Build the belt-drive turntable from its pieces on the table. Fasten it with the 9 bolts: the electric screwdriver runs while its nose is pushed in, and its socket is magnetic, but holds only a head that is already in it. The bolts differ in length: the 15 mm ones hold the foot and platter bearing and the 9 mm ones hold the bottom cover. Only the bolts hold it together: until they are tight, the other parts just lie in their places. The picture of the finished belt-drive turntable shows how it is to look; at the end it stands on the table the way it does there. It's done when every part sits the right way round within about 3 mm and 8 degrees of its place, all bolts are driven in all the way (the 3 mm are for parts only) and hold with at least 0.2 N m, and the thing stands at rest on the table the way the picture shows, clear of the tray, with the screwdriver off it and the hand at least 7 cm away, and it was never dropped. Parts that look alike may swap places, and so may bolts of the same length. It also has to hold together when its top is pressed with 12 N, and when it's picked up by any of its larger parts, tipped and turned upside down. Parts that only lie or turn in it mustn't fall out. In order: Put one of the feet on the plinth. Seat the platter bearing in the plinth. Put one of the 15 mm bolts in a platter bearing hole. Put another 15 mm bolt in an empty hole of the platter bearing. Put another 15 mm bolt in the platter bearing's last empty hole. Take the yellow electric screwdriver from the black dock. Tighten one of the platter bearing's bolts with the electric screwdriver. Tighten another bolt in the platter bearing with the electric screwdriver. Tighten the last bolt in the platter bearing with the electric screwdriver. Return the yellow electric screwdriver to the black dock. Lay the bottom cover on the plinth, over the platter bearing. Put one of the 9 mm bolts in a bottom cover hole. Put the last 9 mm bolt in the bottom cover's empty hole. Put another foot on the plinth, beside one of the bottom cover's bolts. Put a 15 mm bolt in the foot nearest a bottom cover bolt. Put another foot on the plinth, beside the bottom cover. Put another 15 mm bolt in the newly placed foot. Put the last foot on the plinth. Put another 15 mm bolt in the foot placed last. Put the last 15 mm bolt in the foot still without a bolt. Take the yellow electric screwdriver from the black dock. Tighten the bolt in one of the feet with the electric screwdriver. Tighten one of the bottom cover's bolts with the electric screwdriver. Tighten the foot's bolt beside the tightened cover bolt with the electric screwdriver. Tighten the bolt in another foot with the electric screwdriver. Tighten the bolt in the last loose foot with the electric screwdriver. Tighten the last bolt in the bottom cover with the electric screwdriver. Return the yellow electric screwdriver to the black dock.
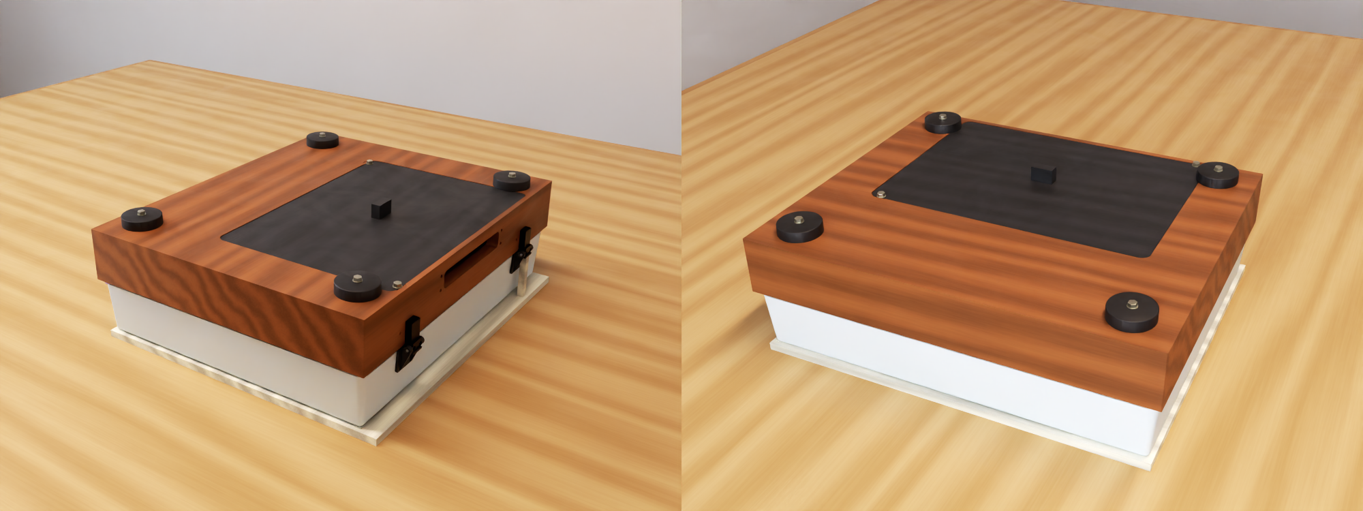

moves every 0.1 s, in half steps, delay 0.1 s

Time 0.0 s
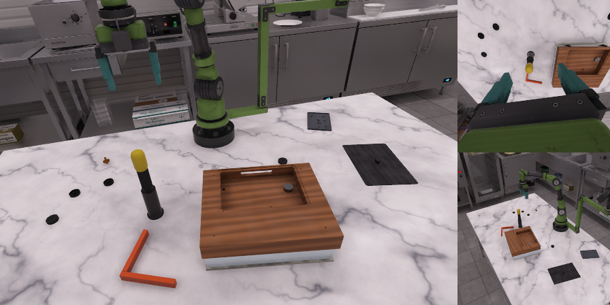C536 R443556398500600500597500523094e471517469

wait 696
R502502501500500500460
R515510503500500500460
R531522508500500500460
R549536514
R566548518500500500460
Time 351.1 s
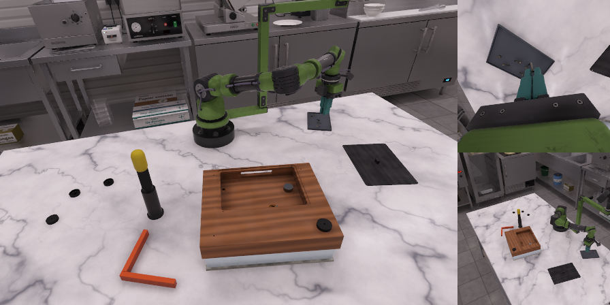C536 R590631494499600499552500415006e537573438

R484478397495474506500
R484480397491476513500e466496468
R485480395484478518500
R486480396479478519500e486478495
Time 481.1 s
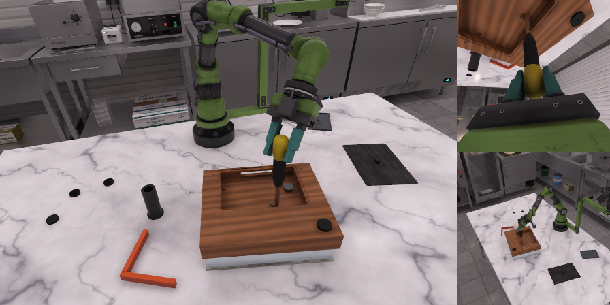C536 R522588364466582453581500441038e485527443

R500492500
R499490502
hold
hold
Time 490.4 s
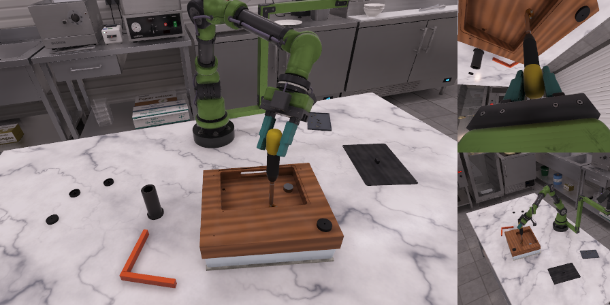C536 R518585366465582453581500441038e483525446

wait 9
R498504499
R498508499
R498510499
R500510500
R500510500
R500510500
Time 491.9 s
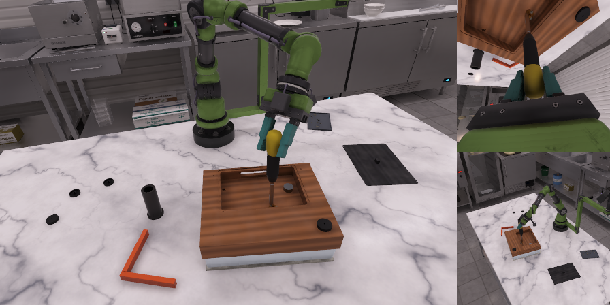C536 R518586366466582454581500441038e483525446

hold
R498510499
hold
hold
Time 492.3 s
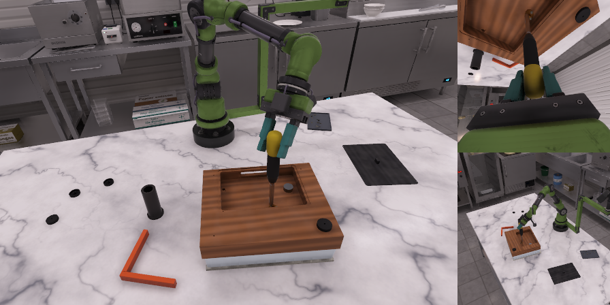C536 R518586366465581453581500441038e483525446

R500508500
hold
hold
hold
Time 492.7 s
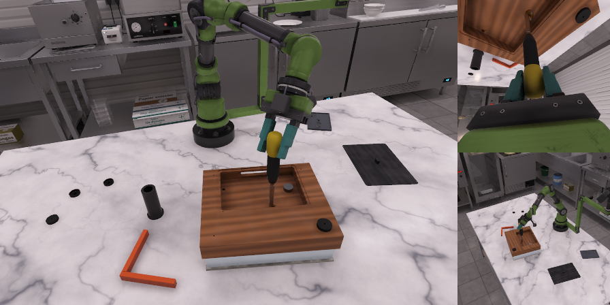C536 R518587366465581453581500441038e483525446

hold
hold
R498508499
hold
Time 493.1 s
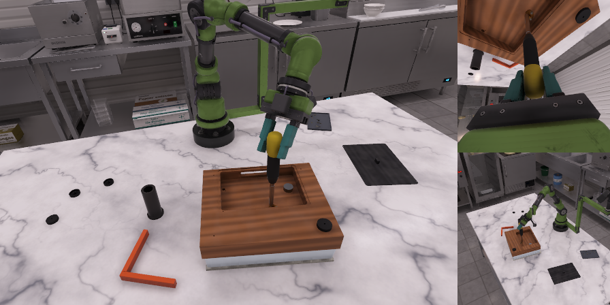C536 R518587366465581453581500441038e483525446

hold
hold
hold
hold
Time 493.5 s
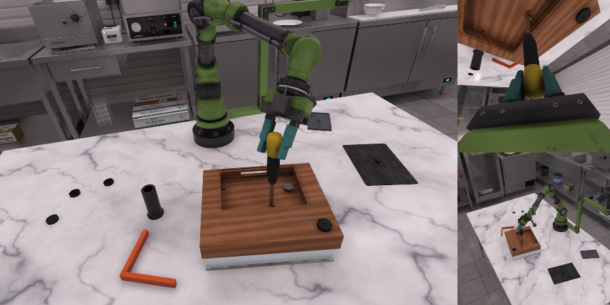C536 R518587366466582454581500441038e483525446

R500508500
hold
hold
hold
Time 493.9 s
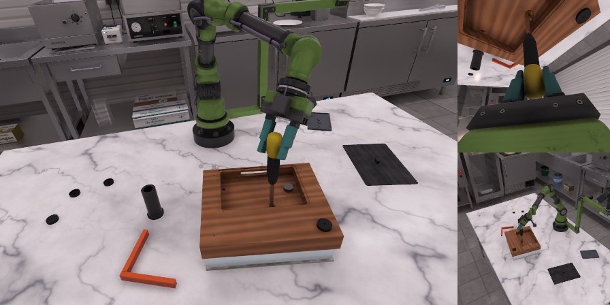C536 R518587366465581453581500441038e483525446

hold
hold
hold
R498508499
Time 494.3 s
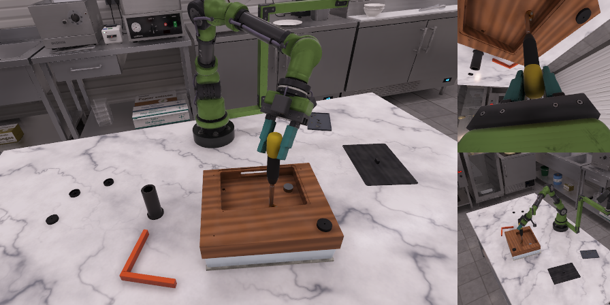C536 R518587366465581453581500441038e483525446

hold
hold
R500508500
hold
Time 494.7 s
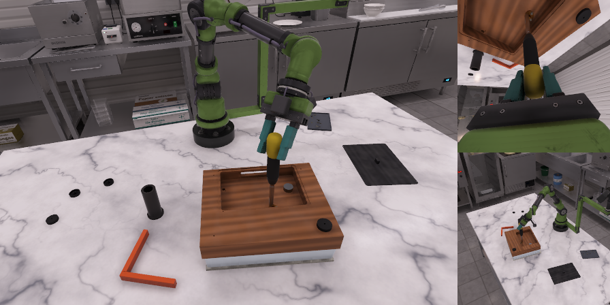C536 R518588366465582454581500441038e483525446

hold
hold
hold
hold
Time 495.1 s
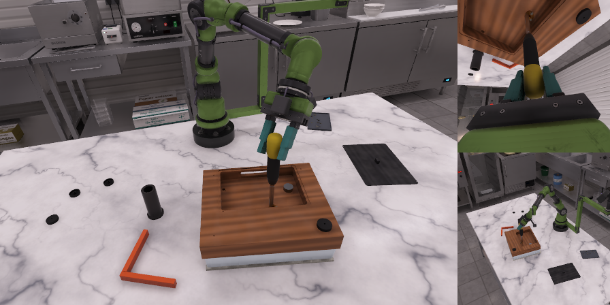C536 R518588366465581454581501441038e483525445

hold
hold
R498508499
hold
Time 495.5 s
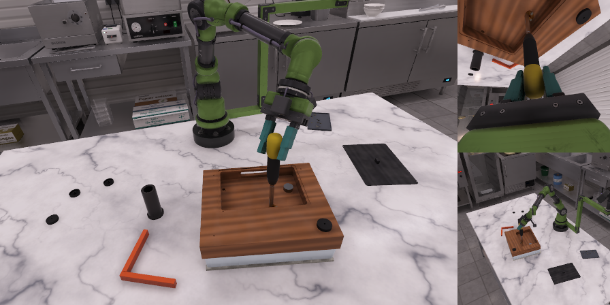C536 R518588366465581454581501441038e483525445

hold
hold
R501508498
hold
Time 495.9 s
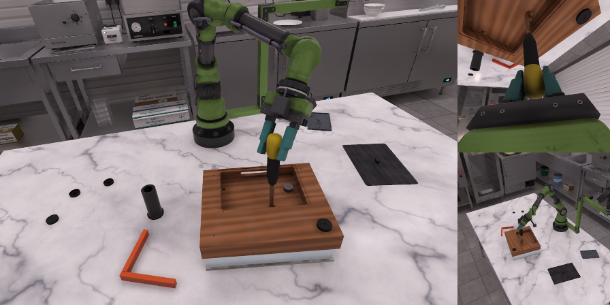C536 R518588366465582454581500441038e483525445

hold
hold
R498508499
hold
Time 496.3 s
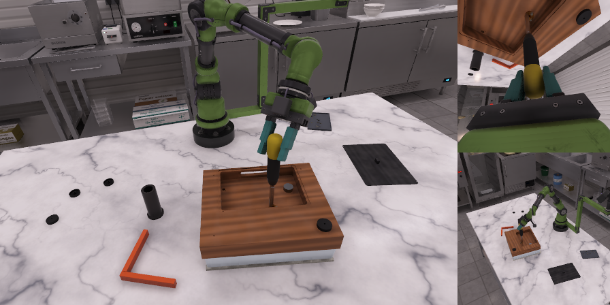C536 R518588366465581454581501441038e484525445

hold
R500508500
hold
hold
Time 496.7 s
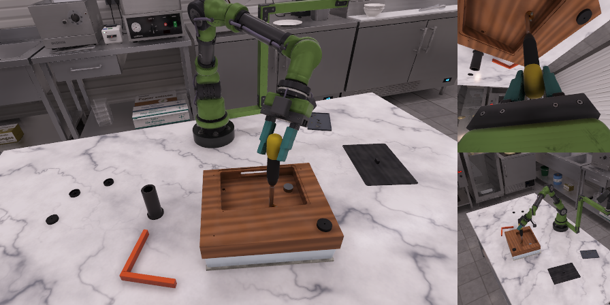C536 R518588366465582454581501441038e483525445

hold
R500510500
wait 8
R500508500
R500502500
R500496500
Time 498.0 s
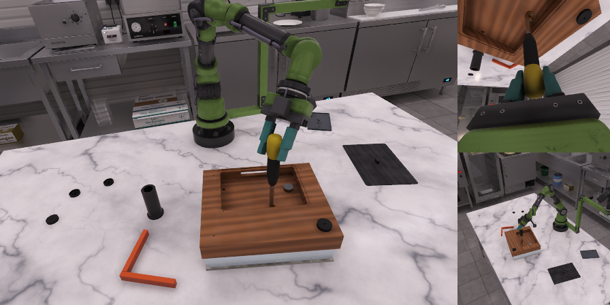C536 R518588366465581453581501441038e484525445

R500492500
R500490500
R500490500
hold
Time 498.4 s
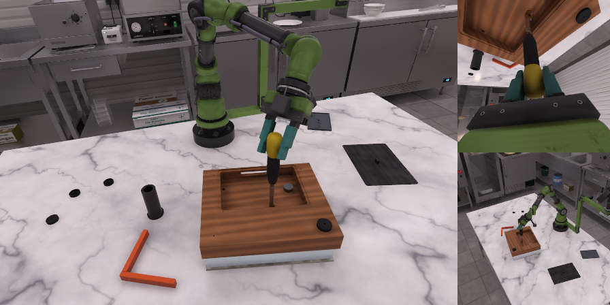C536 R518587366465582454581501441038e483525446

hold
hold
hold
hold
R500498500
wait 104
R500488500
R500470500
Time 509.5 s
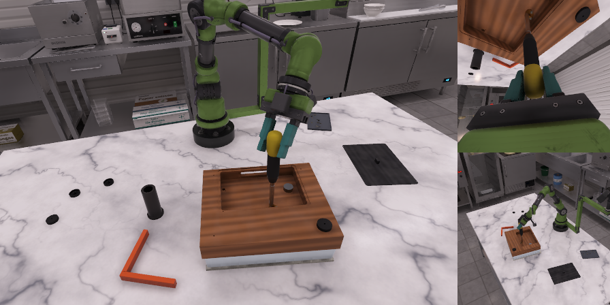C536 R518586366465582454581500441038e483525446

R498452499
R493442500
R472446502500506500500
R444456506500512500500
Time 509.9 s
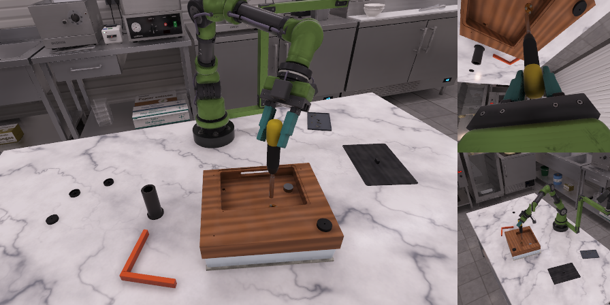C536 R518579366466582454581500441038e483524448

R418468507500518500500
R402480505499520502500
R394490502499522502500
R391498500500522500500
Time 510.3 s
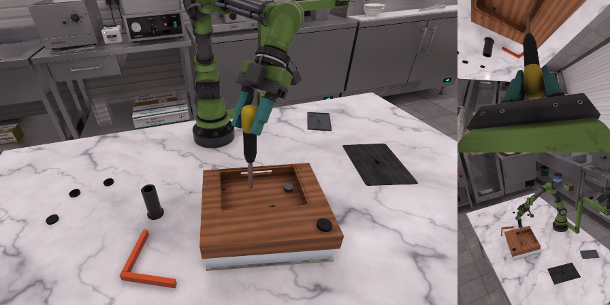C536 R505571367462582457575500433038e479521454

R390504499500522500500
R392508498500524500500
R394510502500524500500
R395506512500522500500
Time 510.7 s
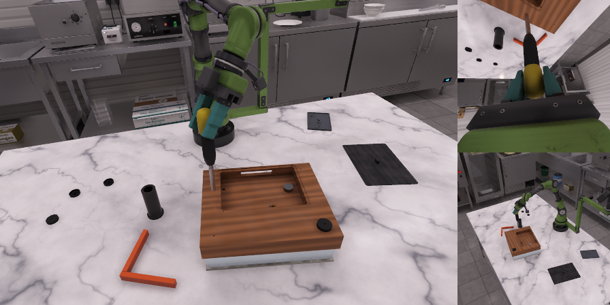C536 R482571367455582464563500422038e475519458

R396502524500522500500
R400498531500522500500
R401496537502520501500
R402496540502514501500
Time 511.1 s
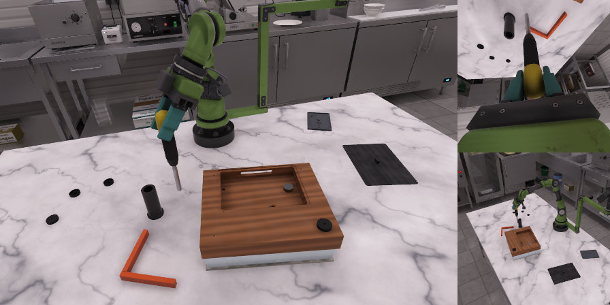C536 R457573371449582473547500412038e472518463

R413502538500510500500
R430514531
R455528521
R477538511
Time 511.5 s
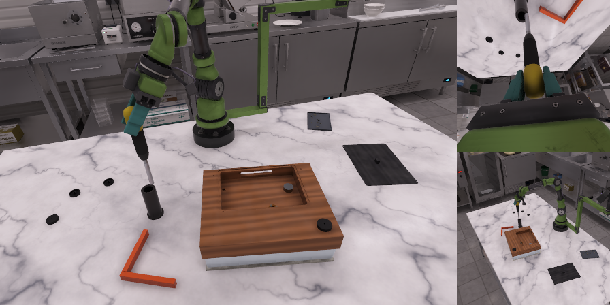C536 R438574379447582477540500408038e472517469

R495544504
R502546501
R502546501
R500544500
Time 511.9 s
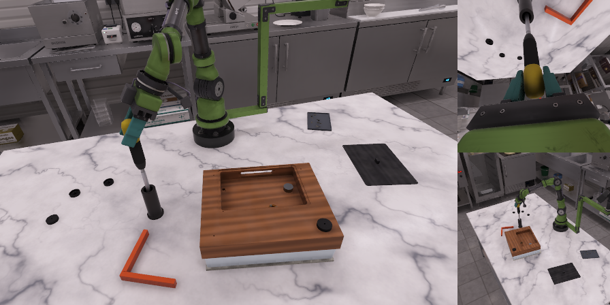C536 R435583380447582477540500408038e471517468

R500544500
R500544500
R500546500e485506484
R500544500
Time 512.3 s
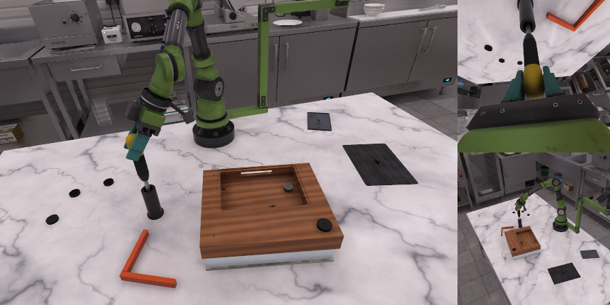C536 R435593380447582477540500408038e470517465

R500540500
R501532498
R500522500
hold
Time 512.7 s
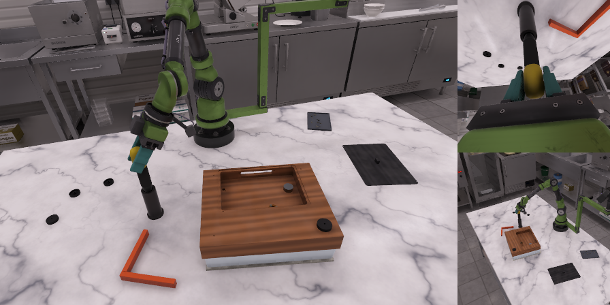C536 R435601380447582477540500408038e467519462

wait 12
R500500500500500500520
hold
hold
hold
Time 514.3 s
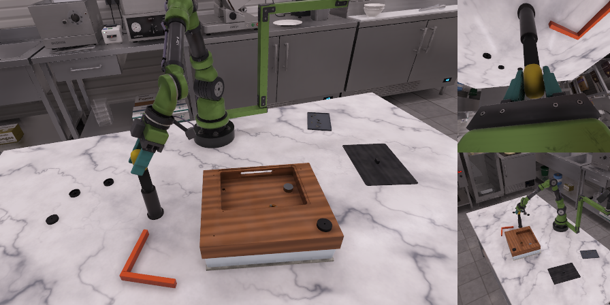C536 R435603380447582477540500408038e467519461

hold
hold
hold
hold
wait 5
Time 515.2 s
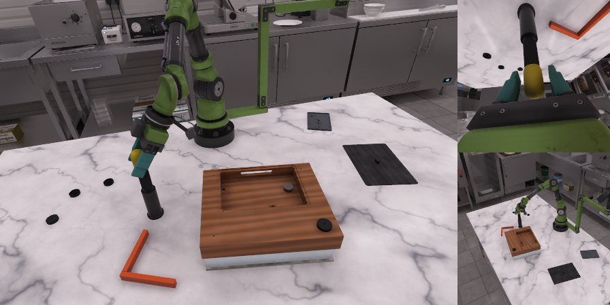C536 R435603380447582477540500408058e467519461

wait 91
R500492500
R500476500
R500456500499500502474
R502436501
R508432503500498500500
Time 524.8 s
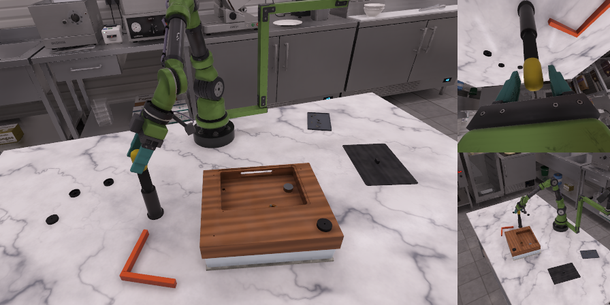C536 R435598380447582477540500408058e468518464

R518446506501494498500
R538470513502492497500
R561498518502488497500
R580520523502484497500
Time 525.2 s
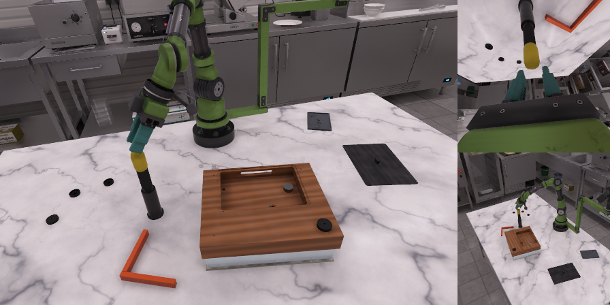C536 R439587381449582475543500410032e472516470

R586534528504482495500
R590540529502482494500
R592544527502484494500
R593544528504484495500
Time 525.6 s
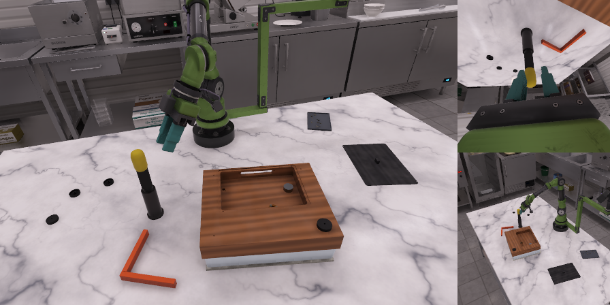C536 R457593387455584471554500416032e477515476

R593540528504484495500
R594538531504484495500
R595538529504484495500
R598538529505484496500
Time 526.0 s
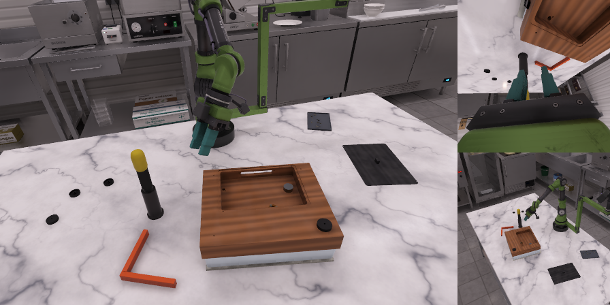C536 R477602393461586467564500423032e479515477

R598536529505482496500
R598532529504482495500
R599528530504484495500
R599522530505484496500
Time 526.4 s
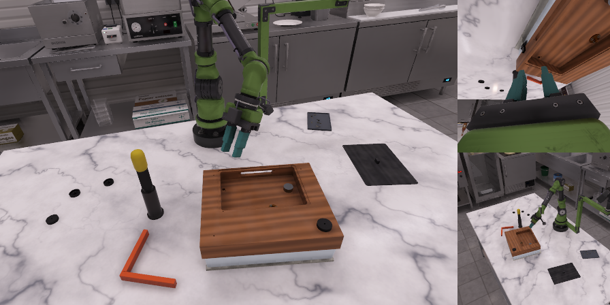C536 R498609399467588465573500432032e479516472

R597514526505482496500e503510455
R597510526504482495500
R603510525504482495500
R606510528505482496500
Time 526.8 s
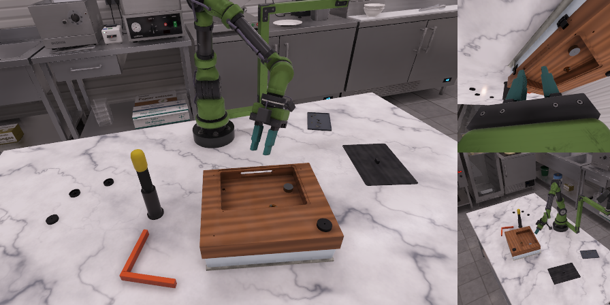C536 R519613405474590464581500441032e481518463

R603508528505482496500
R603506528505484496500
R603506528505484496500
R604508526505482496500
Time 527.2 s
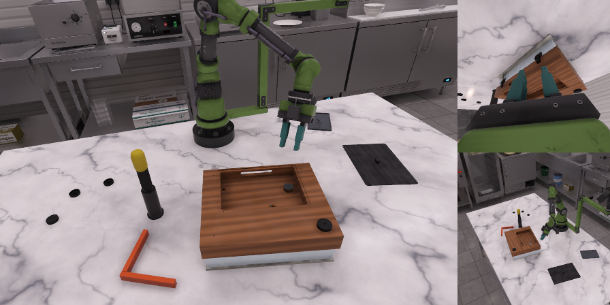C536 R541614412480591465588500452032e488523452

R604510526505482496500
R603516525504482498500
R602520523504482498500
R599524520504484498500
